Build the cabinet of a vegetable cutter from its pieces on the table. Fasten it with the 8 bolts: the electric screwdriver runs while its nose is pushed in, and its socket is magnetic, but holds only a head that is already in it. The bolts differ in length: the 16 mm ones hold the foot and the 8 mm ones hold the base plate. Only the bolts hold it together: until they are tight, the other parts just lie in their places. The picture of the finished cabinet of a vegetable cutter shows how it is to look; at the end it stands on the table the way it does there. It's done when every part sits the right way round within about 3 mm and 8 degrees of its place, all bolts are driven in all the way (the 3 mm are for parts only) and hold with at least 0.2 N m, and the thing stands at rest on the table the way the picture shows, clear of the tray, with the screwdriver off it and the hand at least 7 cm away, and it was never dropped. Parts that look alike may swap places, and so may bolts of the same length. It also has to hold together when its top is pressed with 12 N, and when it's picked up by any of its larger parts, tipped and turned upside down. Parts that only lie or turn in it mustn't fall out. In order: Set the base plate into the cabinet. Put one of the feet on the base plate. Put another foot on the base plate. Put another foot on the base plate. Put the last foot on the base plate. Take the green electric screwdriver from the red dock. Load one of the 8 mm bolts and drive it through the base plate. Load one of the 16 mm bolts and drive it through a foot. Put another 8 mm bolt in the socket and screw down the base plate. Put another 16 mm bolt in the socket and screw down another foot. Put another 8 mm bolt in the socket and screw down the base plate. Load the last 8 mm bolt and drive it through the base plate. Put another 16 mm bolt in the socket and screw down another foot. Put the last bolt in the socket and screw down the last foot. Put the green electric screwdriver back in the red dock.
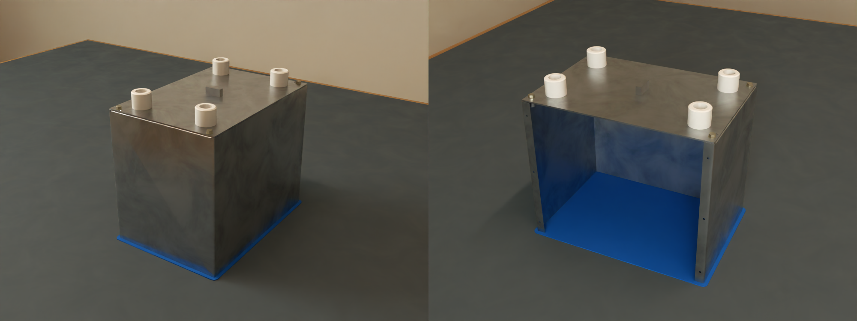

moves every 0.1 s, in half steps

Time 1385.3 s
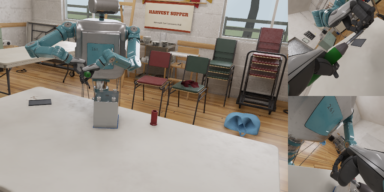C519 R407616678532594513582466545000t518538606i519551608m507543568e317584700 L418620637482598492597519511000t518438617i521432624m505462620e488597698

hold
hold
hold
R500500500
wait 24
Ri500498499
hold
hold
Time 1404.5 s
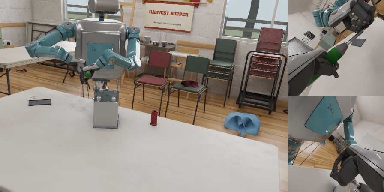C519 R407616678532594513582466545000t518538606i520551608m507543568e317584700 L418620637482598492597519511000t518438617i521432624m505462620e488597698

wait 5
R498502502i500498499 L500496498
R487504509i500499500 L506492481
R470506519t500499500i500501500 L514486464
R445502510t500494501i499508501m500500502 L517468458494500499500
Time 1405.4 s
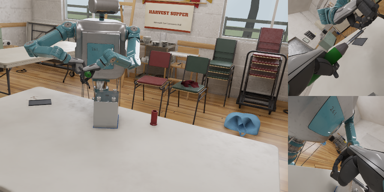C519 R402617680532594513582466545000t518538606i520551608m507543568e314584702 L420618632481598492597519511000t518438617i521432624m505462620e487594696

R425500492t500493500i499510500m500500504 L520448464488502497500
R416498483t500496500i499507500m500500505 L522424479479502496500
R416496483t500499500 L522410496471504493500
R428496488t500501500 L521408504467504492500
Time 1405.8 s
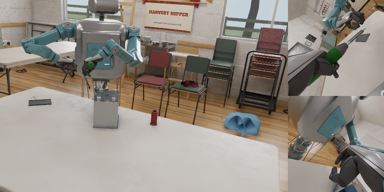C519 R387616677532594513582466545003t518533606i519560608m507543573e306579709 L424604627484596478598518507000t518438617i521432624m505462620e490588692

R447498490 L523412506465504492500e546472493
R471500493 L523426506465506490500
R490500497 L523440506465506490500e548476499
L523458506465506492500
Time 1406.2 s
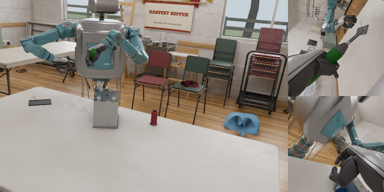C519 R379616676532594513582466545003t518534606i519560608m507543574e304577712 L430587627490586450599511498000t518438617i521432624m505462620e499584692

L523470506465506492500t505484490
L521486506465506492500
L521496504465504492500
L523504504465504492500
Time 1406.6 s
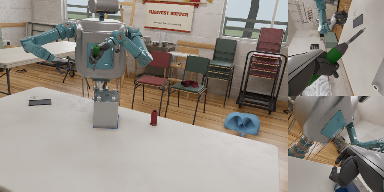C519 R379616676532594513582466545003t518534606i519560608m507543574e304577711 L434584627492570429600504493000t519438617i521432624m505462620e507586695

Rm499500501 L523508504467506492500
L523510504467506492500
L523512504465506492500
L523510504465506492500
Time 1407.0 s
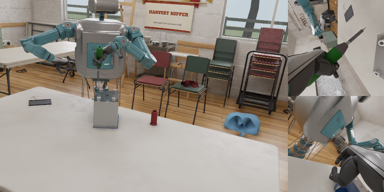C519 R379616676532594513582466545003t518534606i519560608m506543574e304577711 L439586627492550413599495489000t519438617i521432624m505462620e515592702

L523506504465504492500
L522498502465504492500
L522496502467506492500
L518504500473504493500
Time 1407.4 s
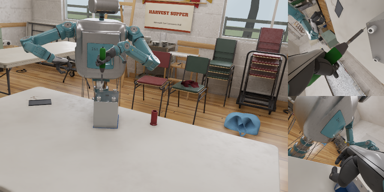C519 R379616676532594513582466545003t518534606i519560608m506543574e304577711 L444585627492529405598487488000t519438617i521432624m505462620e521596709

L512518501483502496500t504484490
L506516499492502497500
hold
hold
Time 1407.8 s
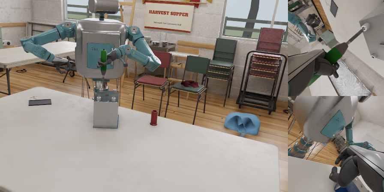C519 R379616676532594513582466545003t518534606i519560608m506543574e304577711 L445588627491520402598484488000t518438617i521432624m505462620e523598712

hold
Lm500504498
hold
hold
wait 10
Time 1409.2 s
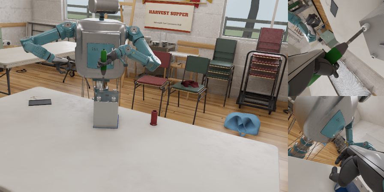C519 R379616676532594513582466545003t518534606i519560608m506543574e304577711 L445588627491520402598484488000t518438617i521432624m505462620e523598712

hold
Lm501505497
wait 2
Lm500502499
hold
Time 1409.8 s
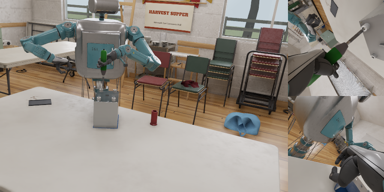C519 R379616676532594513582466545003t518534606i519560608m506543574e304577711 L445588627491520402598484488000t518438617i521432624m505462620e523598712

hold
Lm500505497
hold
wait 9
L498498500
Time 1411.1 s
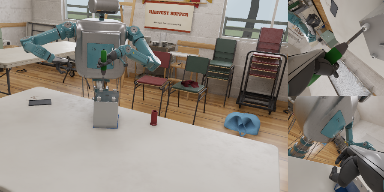C519 R379616676532594513582466545003t518534606i519560608m506543574e304577711 L445588627491520402598484488000t518438617i521432624m505462620e523598712

L492500499
L485504496
L485506496
L490508497
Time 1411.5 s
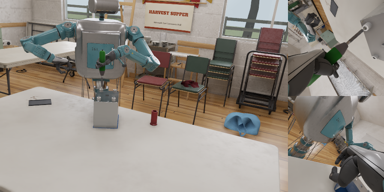C519 R379616676532594513582466545003t518534606i519560608m506543574e304577711 L443589626491520402598484488000t518438617i521432624m505462620e521598711

L494510499
L498508500
hold
hold
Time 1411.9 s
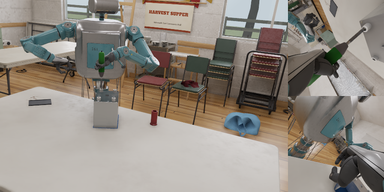C519 R379616676532594513582466545003t518534606i519560608m506543574e304577711 L442591626491520402598484488000t518438617i521432624m505462620e521599712

hold
hold
hold
hold
hold
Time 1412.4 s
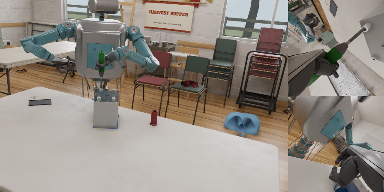C519 R379616676532594513582466545003t518534606i519560608m506543574e304577711 L442590626491520402598484488000t518438617i521432624m505462620e521599712

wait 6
Lt504485491
hold
hold
hold
Lt504484490
hold
hold
hold
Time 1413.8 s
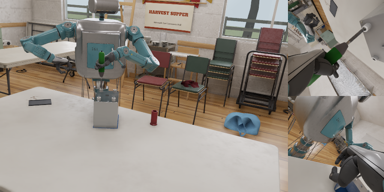C519 R379616676532594513582466545003t518534606i519560608m506543574e304577711 L442590626491520402598484488000t518438617i521432624m505462620e521599712

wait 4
L500500500
L500500498
L502500498
hold
